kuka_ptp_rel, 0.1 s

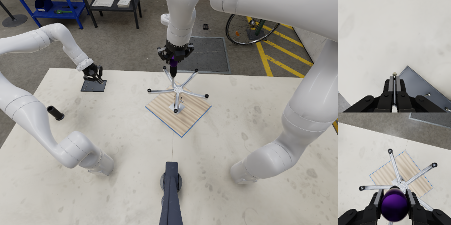R joints 27 16 -32 84 23 69 132, 421 13 1127, 34 9 -94, 25 -97 0, 36. L joints -56 69 -72 82 48 74 125, 544 462 839, -5 -29 -95, -65 74 -19, 2. Camera -93 4 1570, 51 3 -86, 6 -100 0

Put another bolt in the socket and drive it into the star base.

R: PTP_REL {A1 2.28, A2 2.48, A3 -0.13, A4 -4.55, A5 1.11, A6 2.74, A7 -0.29}
R: GRIP(26.8)
L: PTP_REL {A1 -1.28, A2 0.99, A3 -1.49, A4 0.14, A5 -4.00, A6 0.52, A7 -2.10}
L: GRIP(0.0)
